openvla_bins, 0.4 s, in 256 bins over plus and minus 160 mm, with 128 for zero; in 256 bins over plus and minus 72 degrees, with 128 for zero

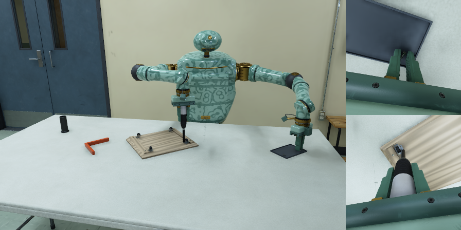R 54 18 1347, 3 95 30, -98 8 -16, 31. L 618 160 1299, 3 95 30, 84 -18 51, 12. Base. Camera 578, -2 -95 -30

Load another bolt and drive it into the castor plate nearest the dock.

128 128 128 128 128 128 2 130 128 125 128 128 128 28 128 128 128
